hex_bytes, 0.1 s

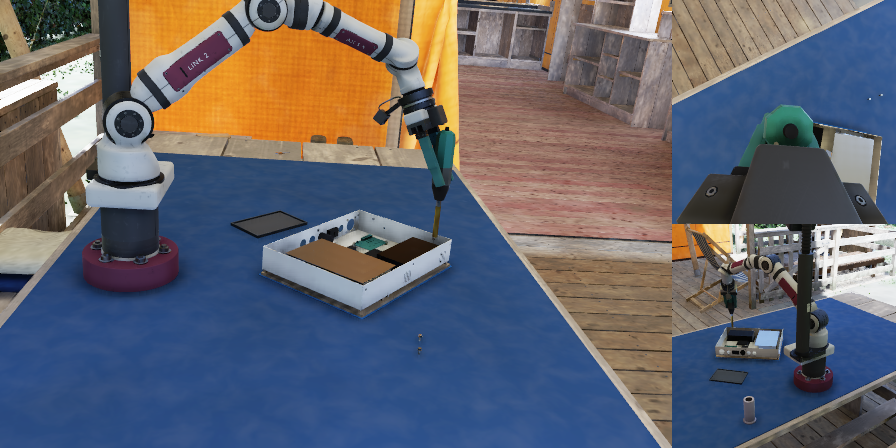R 235 363 1260, 40 88 -25, -52 0 -86, 34. Camera 557, 3 35 94, 100 -8 0

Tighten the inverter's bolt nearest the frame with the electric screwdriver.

7858E97B480E7F27B2FF2
